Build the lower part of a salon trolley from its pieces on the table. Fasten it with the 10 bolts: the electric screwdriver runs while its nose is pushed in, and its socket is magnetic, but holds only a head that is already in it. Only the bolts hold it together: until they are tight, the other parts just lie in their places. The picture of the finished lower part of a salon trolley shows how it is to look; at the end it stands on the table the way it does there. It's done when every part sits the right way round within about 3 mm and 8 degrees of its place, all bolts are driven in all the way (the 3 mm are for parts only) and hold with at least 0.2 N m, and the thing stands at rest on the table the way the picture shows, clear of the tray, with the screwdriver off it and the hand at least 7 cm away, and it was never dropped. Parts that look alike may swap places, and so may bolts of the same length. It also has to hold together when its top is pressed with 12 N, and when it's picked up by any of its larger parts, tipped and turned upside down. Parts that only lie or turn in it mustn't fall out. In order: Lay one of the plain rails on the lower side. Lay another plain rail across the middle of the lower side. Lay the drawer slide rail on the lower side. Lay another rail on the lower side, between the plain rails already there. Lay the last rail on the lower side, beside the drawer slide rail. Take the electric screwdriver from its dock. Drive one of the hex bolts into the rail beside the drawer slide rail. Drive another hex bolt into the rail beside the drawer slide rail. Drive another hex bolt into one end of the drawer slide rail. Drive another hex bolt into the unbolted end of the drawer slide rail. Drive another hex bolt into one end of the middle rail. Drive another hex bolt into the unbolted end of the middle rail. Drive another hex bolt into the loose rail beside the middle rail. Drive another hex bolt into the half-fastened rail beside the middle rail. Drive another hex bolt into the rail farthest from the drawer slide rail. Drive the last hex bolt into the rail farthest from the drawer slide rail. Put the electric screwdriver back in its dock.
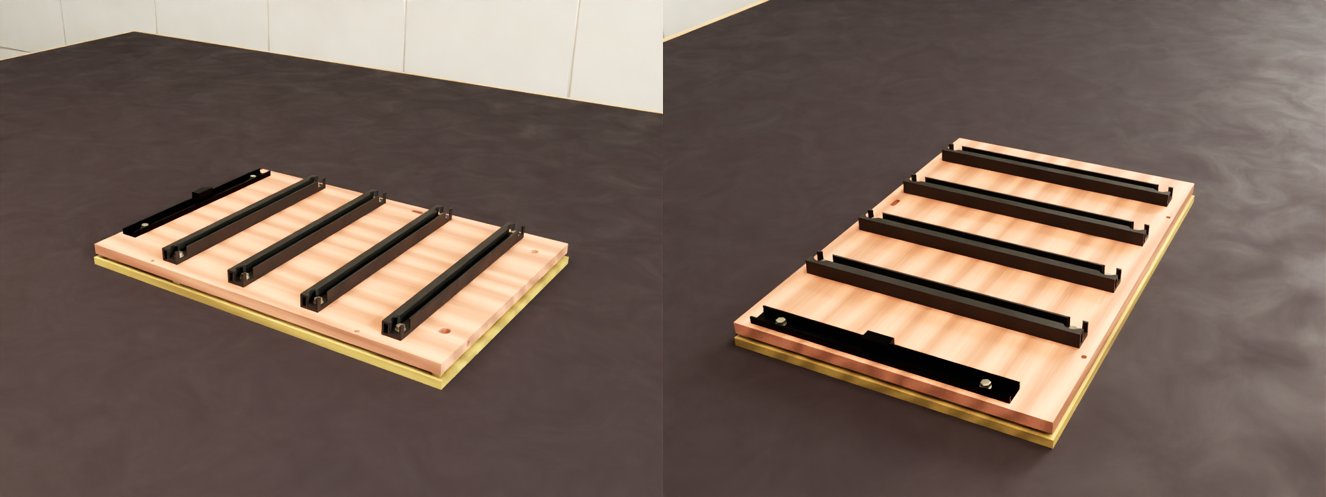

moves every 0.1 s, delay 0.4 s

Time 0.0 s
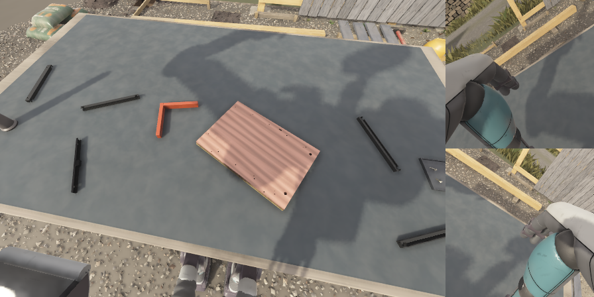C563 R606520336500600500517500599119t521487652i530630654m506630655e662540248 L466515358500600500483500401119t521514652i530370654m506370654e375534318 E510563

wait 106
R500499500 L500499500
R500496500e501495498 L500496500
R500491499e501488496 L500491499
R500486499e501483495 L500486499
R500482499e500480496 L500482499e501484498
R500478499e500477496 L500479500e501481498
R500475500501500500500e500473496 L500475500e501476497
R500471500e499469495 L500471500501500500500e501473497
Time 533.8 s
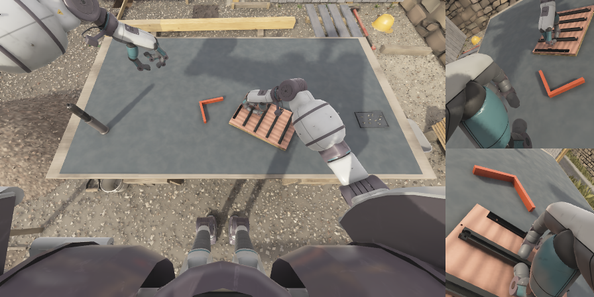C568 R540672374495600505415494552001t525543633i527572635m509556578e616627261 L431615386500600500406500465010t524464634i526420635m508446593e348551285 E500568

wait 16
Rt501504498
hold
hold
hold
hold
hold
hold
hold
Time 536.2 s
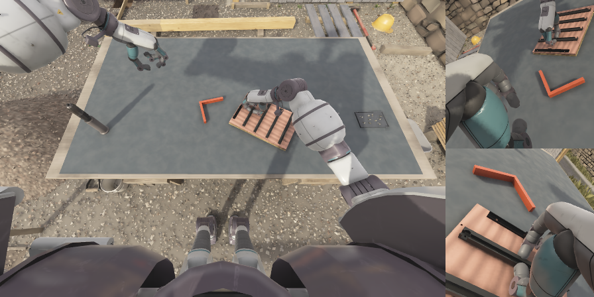C568 R540672374495600504415494552001t525543632i527572635m509556578e616627261 L431615386500600500406500465010t524464634i526420635m508446593e348551285 E500568

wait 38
Ri500496498
hold
hold
hold
hold
hold
hold
hold
hold
hold
hold
hold
hold
hold
hold
hold
hold
hold
hold
hold
hold
hold
hold
hold
hold
hold
hold
hold
hold
hold
hold
hold
hold
hold
hold
hold
R500500500
R499499499
hold
R498499499500501500500t501504499
R498500500
R499501500
R500502500
R500502500
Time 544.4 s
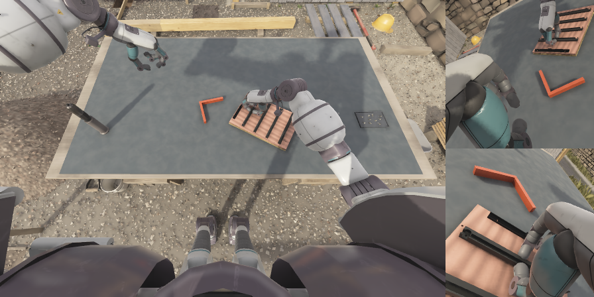C568 R539672374496600504415494552001t525543632i527572635m509556578e616627261 L431615386500600500406500465010t524464634i526420635m508446593e348551285 E500568

hold
hold
hold
hold
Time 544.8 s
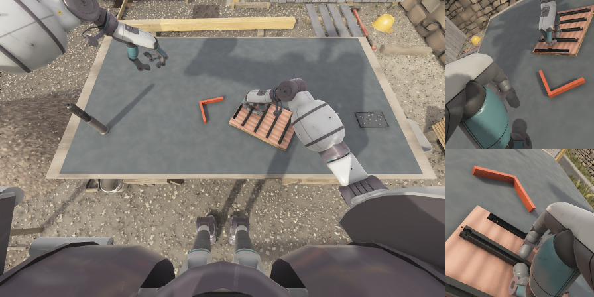C568 R539672374495600504415494553001t525543633i527572635m509556578e616627261 L431615386500600500406500465010t524464634i526420635m508446593e348551285 E500568

hold
hold
hold
hold
hold
hold
hold
hold
hold
hold
hold
hold
hold
hold
hold
hold
hold
hold
hold
hold
hold
hold
hold
hold
hold
hold
hold
hold
Rt500504499
hold
hold
hold
Ri501495498
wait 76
Rt500503499i500497499
Rt500501500i500499500
Rt500499500i500501500
R500501500
Rt500499500i500501500
Rt500498500i500501500
Rt501496500i500503500
hold
Rt500498500i500503500m500499504
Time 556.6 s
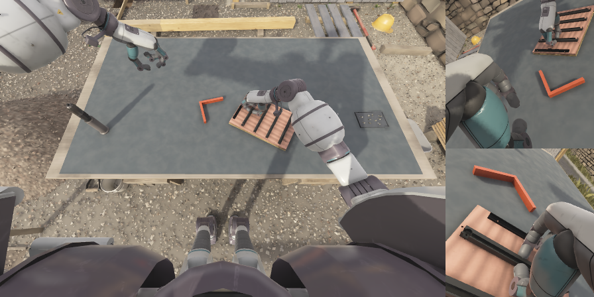C568 R539672374496600504415494553003t525542633i527573636m509556578e616628261 L431615386500600500406500465010t524464634i526420635m508446593e348551285 E500568

Rt499501500m500499507
Rm500500507
Rm500500508
Rm500500507
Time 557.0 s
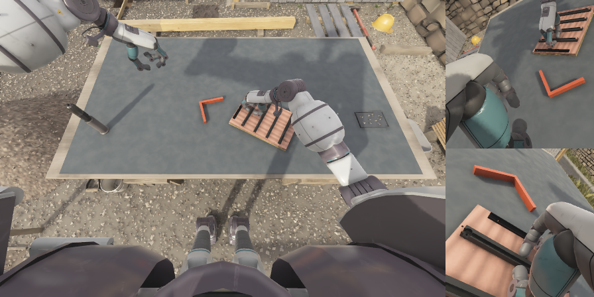C568 R539672374496600504415494553007t525538633i527576636m509556579e616628261 L431615386500600500406500465010t524464634i526420635m508446593e348551285 E500568

Rm500499506
hold
hold
hold
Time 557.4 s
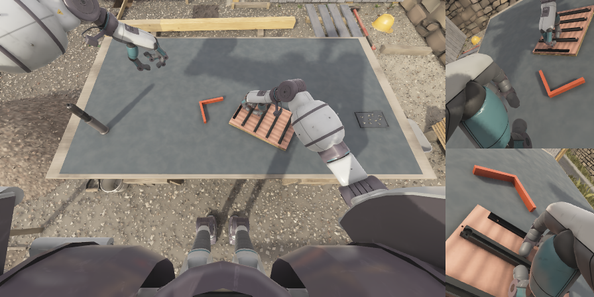C568 R539672374496600504415494553006t524539633i527577636m509555588e616628261 L431615386500600500406500465010t524464634i526420635m508446593e348551285 E500568

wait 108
R500500500499501500500
R500500500499502499500
R499500500498502498500
hold
hold
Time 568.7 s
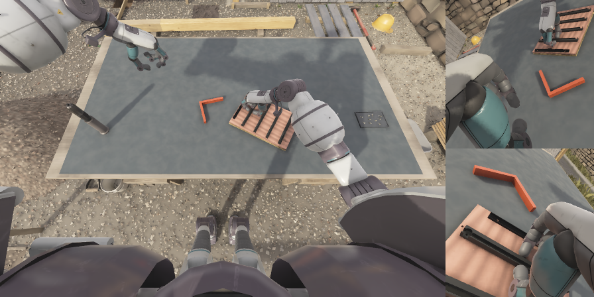C568 R539672374496600504415494553006t524539633i527577636m509554593e616628261 L431615386500600500406500465010t524464634i526420635m508446593e348551285 E500568

hold
Rt500502501i500497500
Rt500504501i500495500 L500500500
Rt500504500i500495500
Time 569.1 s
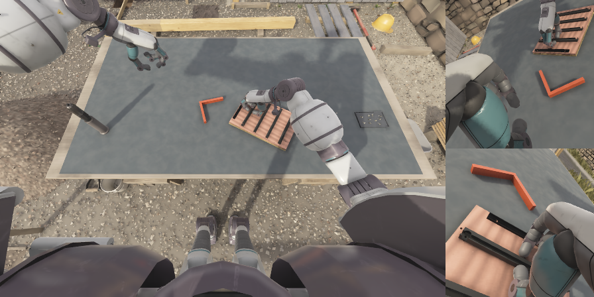C568 R539672374497600502416497555006t524539633i527577636m509554593e615628262 L431615386500600500406500465010t524464634i526420635m508446593e348551285 E500568

Rt500504500i501494500
Rt500500499i500498499
Rt500502498i500497498m500500497
Rt501504497i501496497m500499496
hold
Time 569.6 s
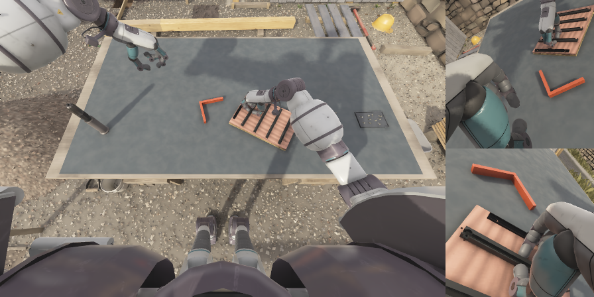C568 R539672374497600502416497555001t524542634i527574636m509554593e615628262 L431615386500600500406500465010t524464634i526420635m508446593e348551285 E500568

Rt501505498i501495498m500500496
Rm500500496
Rm500500496
Rm500500496
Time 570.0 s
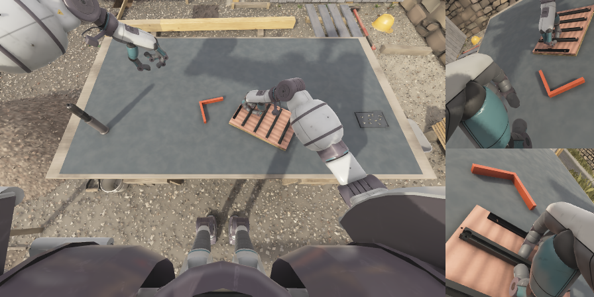C568 R539672374497600502416497555001t524542633i527572635m509554589e615628262 L431615386500600500406500465010t524464634i526420635m508446593e348551285 E500568

Rm500500496
Rm500500496
Rm500501497
hold
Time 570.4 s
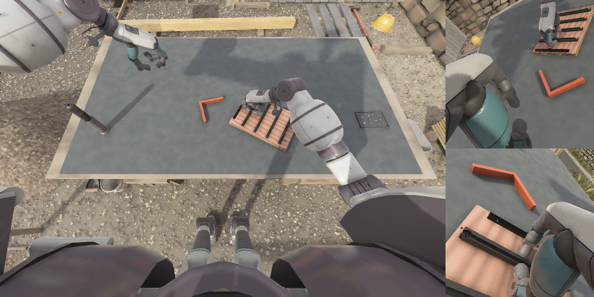C568 R539672374497600502416497555000t524542633i527572635m509554585e615628262 L431615386500600500406500465010t524464634i526420635m508446593e348551285 E500568

Rm500502498
hold
hold
hold
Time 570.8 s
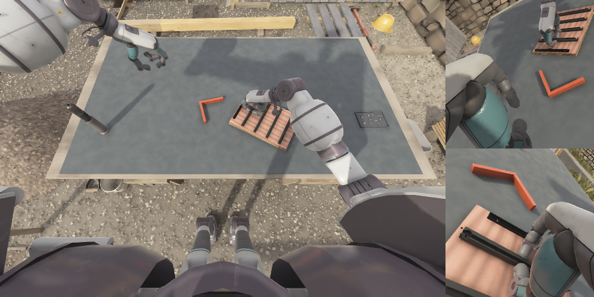C568 R539672374497600502416497555001t524542633i527572635m509555579e615628262 L431615386500600500406500465010t524464634i526420635m508446593e348551285 E500568

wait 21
Rt501505499
hold
hold
hold
hold
hold
hold
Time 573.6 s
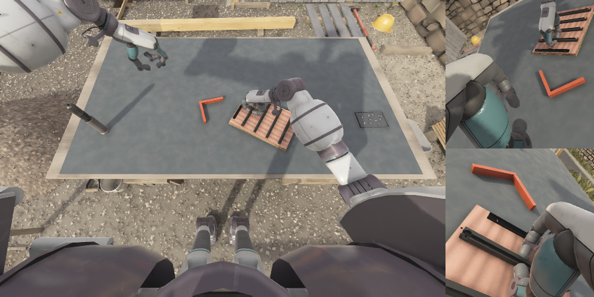C568 R539672374497600502416497555001t525542633i527572635m509556578e615628262 L431615386500600500406500465010t524464634i526420635m508446593e348551285 E500568

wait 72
R500499500
R500498500
R500497500
R500498499502499501500
R500500499502498502500
R501502499
R501502501
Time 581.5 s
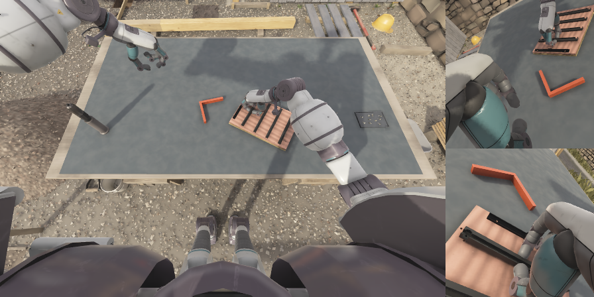C568 R539672374497600502416497555001t525542633i527572636m509556578e615628262 L431615386500600500406500465010t524464634i526420635m508446593e348551285 E500568

hold
R500502500
R500501500
hold
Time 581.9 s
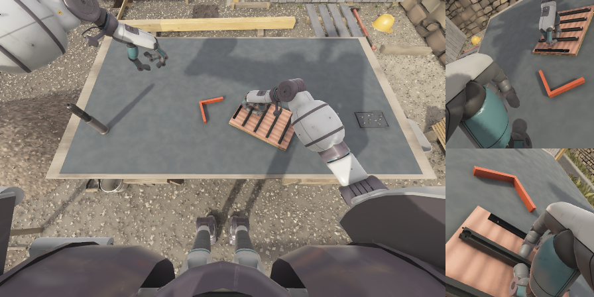C568 R539672374496600504415494553001t525542633i527572636m509556578e616628261 L431615386500600500406500465010t524464634i526420635m508446593e348551285 E500568

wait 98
Rt501503499i501496498
Rt500501500i500499500
Rt500499500i500501500
hold
Rt500499500i500501500
Rt500499500i500501500
Rt500497500i499503500
Rt500496500i499504500
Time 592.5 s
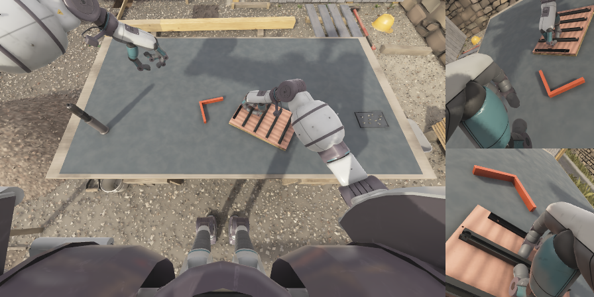C568 R539672374496600504415494553003t524541633i527573636m509556578e616628261 L431615386500600500406500465010t524464634i526420635m508446593e348551285 E500568

hold
Rt501497500
hold
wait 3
Rt499501501m499498514
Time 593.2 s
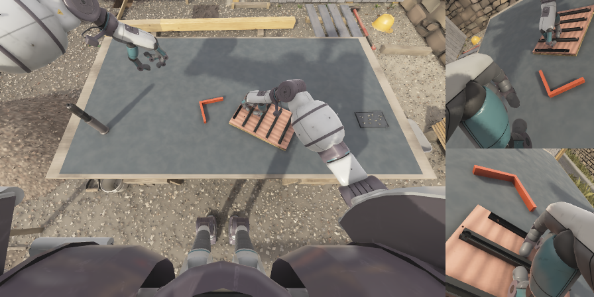C568 R539673374496600504415494553010t525536633i526577636m509556578e616628261 L431615386500600500406500465010t524464634i526420635m508446593e348551285 E500568

Rt499501500i500499499
Rt499503499i500497498m500500509
Rt499502500i500500499m500500503
Ri500501501m500500502
Rm500500502
hold
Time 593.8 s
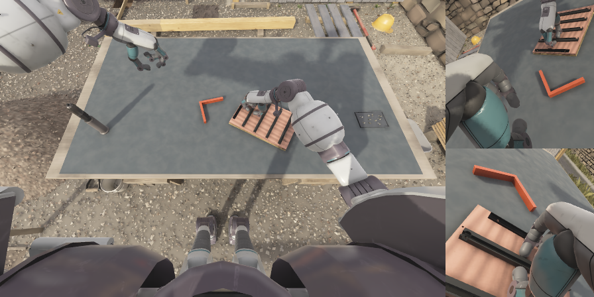C568 R539672374496600504415494553008t525537633i526577635m508554589e616628261 L431615386500600500406500465010t524464634i526420635m508446593e348551285 E500568

hold
hold
hold
hold
Rt501500501
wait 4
Rt500499500
hold
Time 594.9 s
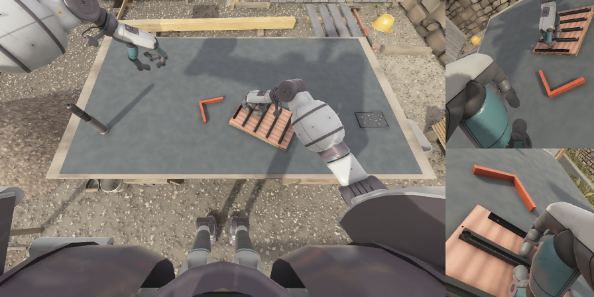C568 R539672374496600504415494553006t524539633i526578636m509554593e616628261 L431615386500600500406500465010t524464634i526420635m508446593e348551285 E500568

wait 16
Rt500499500
hold
hold
hold
hold
hold
hold
hold
hold
Rt501500500
hold
hold
hold
Rt500501500
hold
Rt499501500
hold
Ri500500499
Rt500499500
hold
hold
Ri500500501
hold
Rt500500501
hold
hold
hold
hold
hold
hold
hold
hold
hold
hold
hold
Rt501499500
hold
hold
hold
hold
hold
Rt499500500
hold
hold
hold
hold
hold
Ri500500499
hold
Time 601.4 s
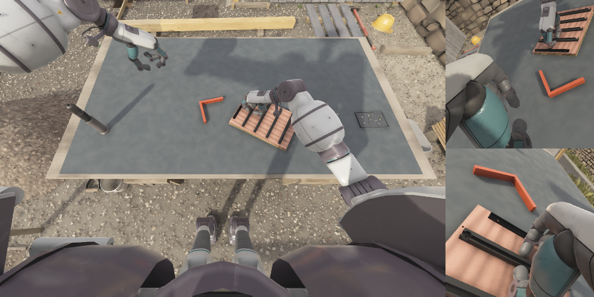C568 R539673374496600504415494553006t525539633i527578636m509554593e616628261 L431615386500600500406500465010t524464634i526420635m508446593e348551285 E500568

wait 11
Rt501500500
hold
Ri500500501
hold
hold
R500500500500499499500t500500501
R500500500499499499500i500499500
R500500500499499499500t499504500i500495500
Rt499505500i500495500
Ri501495500
Rt500499499i500499499
Rt501501498i501497498m500500499
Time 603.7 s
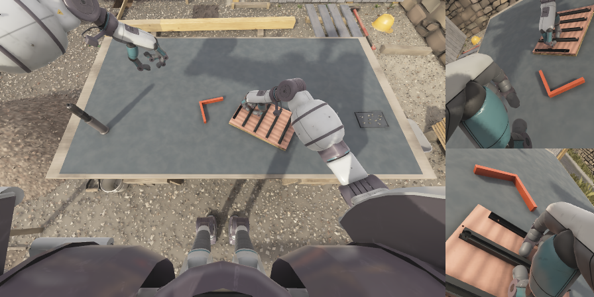C568 R539672374497600503415496552005t524540634i527576636m509554593e616627262 L431615386500600500406500465010t524464634i526420635m508446593e348551285 E500568

Rt501503497i501496497m500499496
Rt501504498
Rt500504499i500496499m500500496
Rm500500496
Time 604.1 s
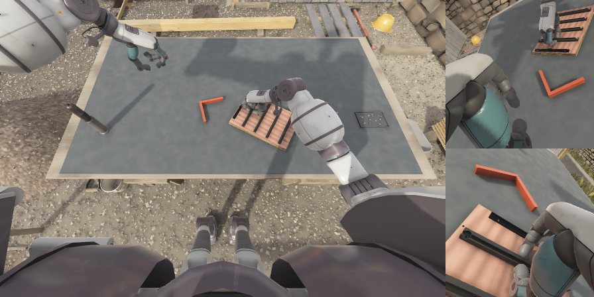C568 R539672374497600503415496552002t524541633i527573635m509554593e616627262 L431615386500600500406500465010t524464634i526420635m508446593e348551285 E500568

Rm500500496
Rt501505498i501495498m500500496
Rm500500496
Rm500500496
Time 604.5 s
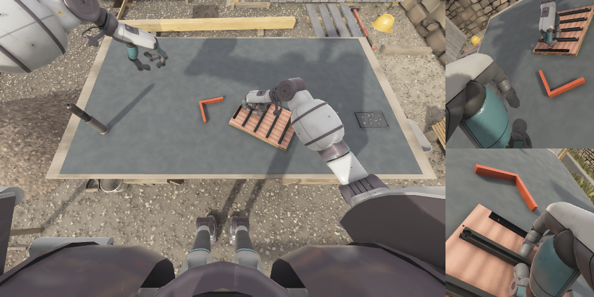C568 R539672374497600503415496552001t524542633i527573635m509554588e616627262 L431615386500600500406500465010t524464634i526420635m508446593e348551285 E500568

Rm500500496
Rm500501497
hold
Rm500502499
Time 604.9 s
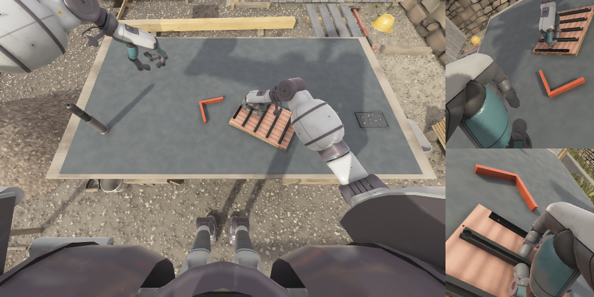C568 R539672374497600503415496552000t524542633i527572635m509554582e616627262 L431615386500600500406500465010t524464634i526420635m508446593e348551285 E500568

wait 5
Rt501504499
hold
hold
hold
hold
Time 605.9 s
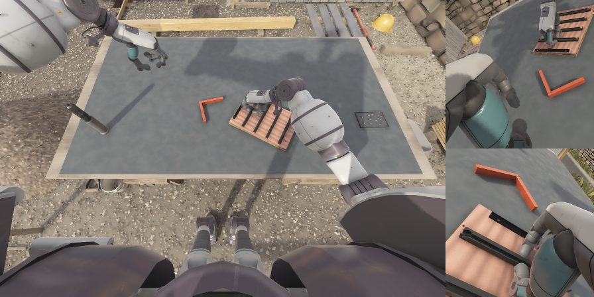C568 R539672374497600503415496552001t524542633i527572635m509556579e616627262 L431615386500600500406500465010t524464634i526420635m508446593e348551285 E500568

hold
hold
hold
hold
hold
hold
hold
hold
hold
hold
hold
hold
hold
hold
hold
hold
hold
hold
hold
hold
hold
hold
hold
hold
hold
hold
hold
hold
hold
hold
hold
hold
hold
hold
Rt501505498
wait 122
Rt501504499
hold
hold
hold
hold
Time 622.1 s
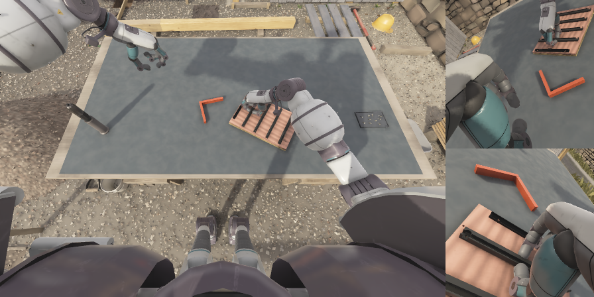C568 R539672374497600503415496552001t524542633i527572635m509556579e616627262 L431615386500600500406500465010t524464634i526420635m508446593e348551285 E500568

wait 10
Rt501505498
hold
hold
hold
hold
hold
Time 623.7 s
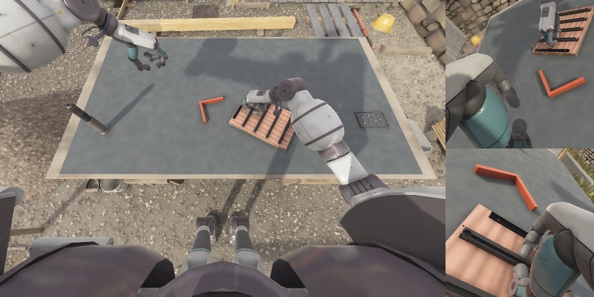C568 R539672374497600503415496552001t525542633i527572635m509556579e616627262 L431615386500600500406500465010t524464634i526420635m508446593e348551285 E500568

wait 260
Ri501496498
Rt500502499i500498499
Rt500499500i499500500
Ri500501500
Rt500499500
Rt500499500i500501500
Rt500498500i500502500
Rt500497500i499503500
hold
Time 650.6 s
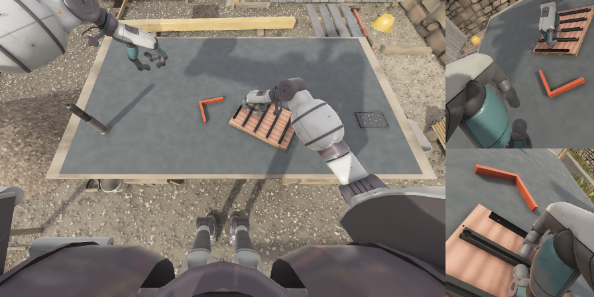C568 R539672374497600503415496552003t524541633i527573636m509556579e616627262 L431615386500600500406500465010t524464634i526420635m508446593e348551285 E500568

Rt500499500i500502500m500499505
Rt500501500m500498509
Rm500499508
Rm500500505
hold
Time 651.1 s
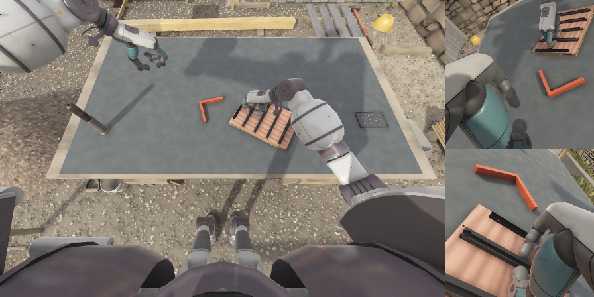C568 R539672374497600503415496552008t524538633i526576636m509556579e616627262 L431615386500600500406500465010t524464634i526420635m508446593e348551285 E500568

hold
hold
hold
Rm500500501
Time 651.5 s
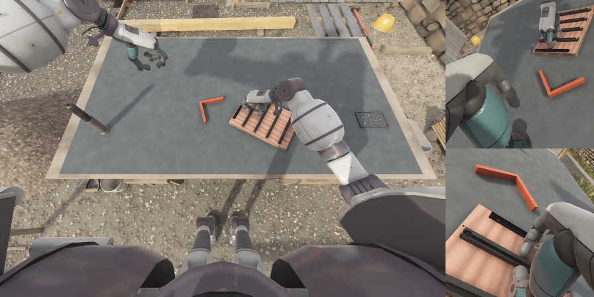C568 R539672374497600503415496552006t524539633i527577636m509554588e616627262 L431615386500600500406500465010t524464634i526420635m508446593e348551285 E500568

Rm500500503
hold
Rm500500503
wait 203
R500498500
R500495500
R499488500
R499482500
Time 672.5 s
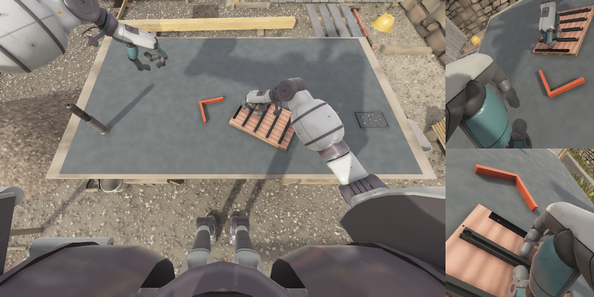C568 R539672374497600503415496552006t524539633i527577636m509554593e616627262 L431615386500600500406500465010t524464634i526420635m508446593e348551285 E500568

R499474501
R499467501
R499461501
R499457499e504492512
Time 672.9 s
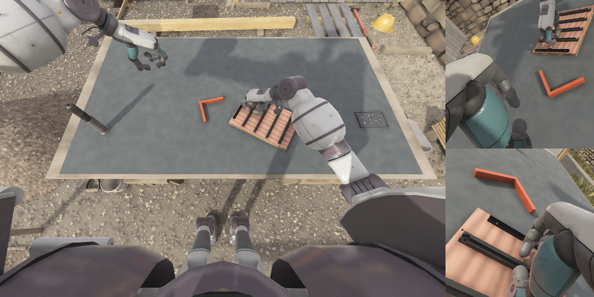C568 R539668374497600503415496552006t524539633i527577636m509554593e617626263 L431615386500600500406500465010t524464634i526420635m508446593e348551285 E500568

R500457500
R500462500499500500500
R500472501
R500482501
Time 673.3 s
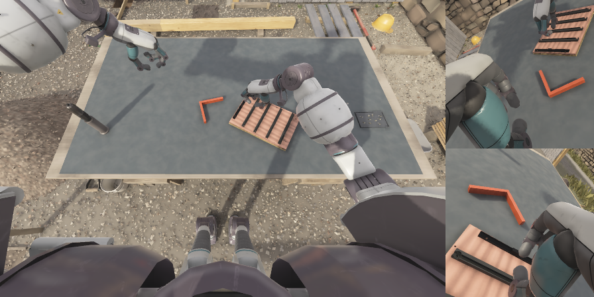C568 R538652374497600503415496552006t524539633i527577636m509554593e619623267 L431615386500600500406500465010t524464634i526420635m508446593e348551285 E500568

R500492501
hold
hold
hold
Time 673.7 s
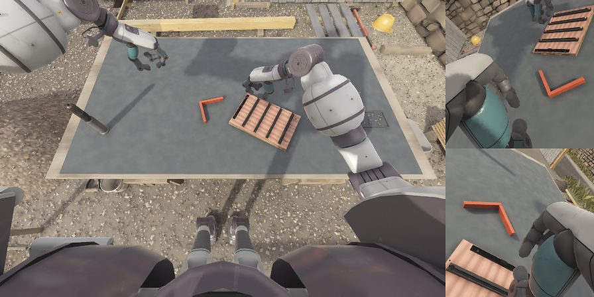C568 R538640374497600503415496552006t524539633i527577636m509554593e620620271 L431615386500600500406500465010t524464634i526420635m508446593e348551285 E500568

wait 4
B500498500
B500494500
B500489500
B500484500
B501480500
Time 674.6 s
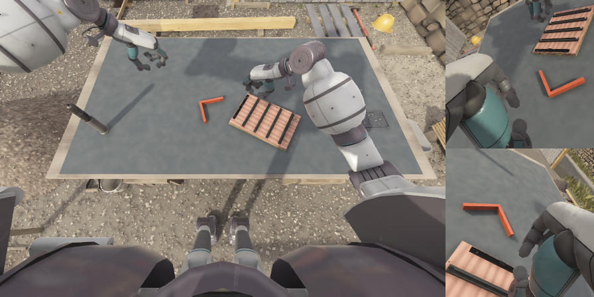C568 R538639374497600503415496552006t524539633i527577636m509554593e620620272 L431615386500600500406500465010t524464634i526420635m508446593e348551285 E500568

R502500500 B501477500
B501474500
B501471500
B501468500
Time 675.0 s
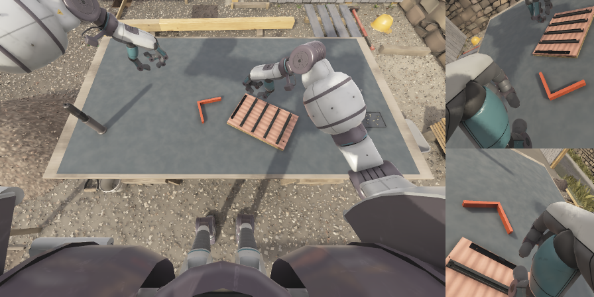C568 R538639374497600503415496552006t524539633i527577636m509554593e621620272 L431615386500600500406500465010t524464634i526420635m508446593e348551285 E500568

B500466499
B500464499
B501462500
B501462500
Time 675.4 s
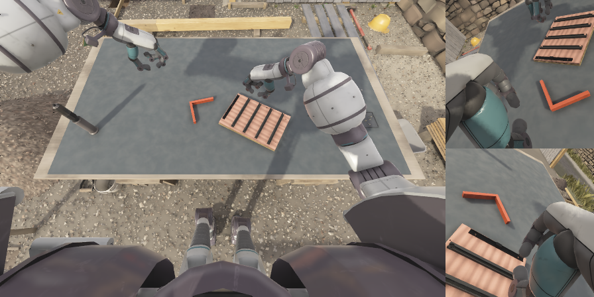C568 R538639374497600503415496552006t524539633i527577636m509554593e621620272 L431615386500600500406500465010t524464634i526420635m508446593e348551285 E500568

B501461500
B501461500
B501462500
B501463500
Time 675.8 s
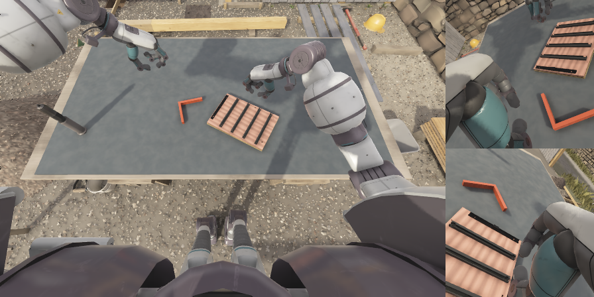C568 R538638374497600503415496552006t524539633i527577636m509554593e623620272 L431615386500600500406500465010t524464634i526420635m508446593e350551285 E500568

B501465500
B501467500
B501469499
B501472499
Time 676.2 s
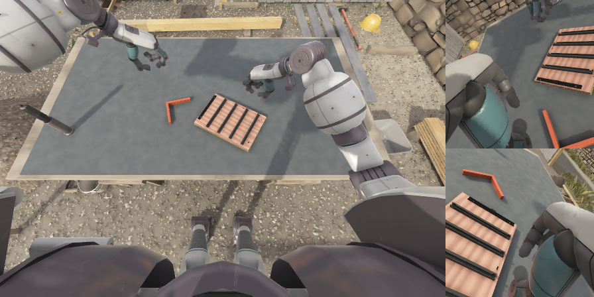C568 R538639374497600503415496552006t524539633i527577636m509554593e622620272 L431615386500600500406500465010t524464634i526420635m508446593e349551285 E500568

B500475500
B500478500
B500482500
B501487500
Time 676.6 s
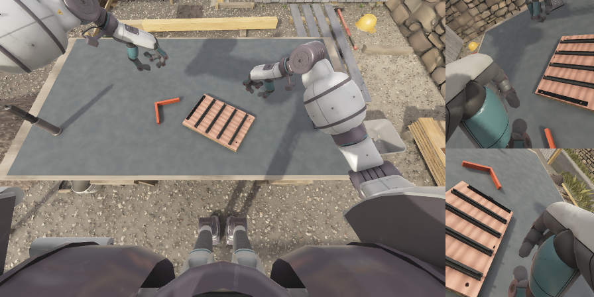C568 R538639374497600503415496552006t524539633i527577636m509554593e622620272 L431615386500600500406500465010t524464634i526420635m508446593e349551285 E500568

B501491500
B500495500
hold
hold
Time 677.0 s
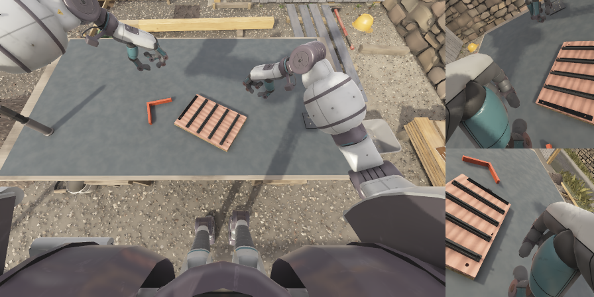C568 R538639374497600503415496552006t524539633i527577636m509554593e621620272 L431615386500600500406500465010t524464634i526420635m508446593e348551285 E500568

hold
hold
hold
hold
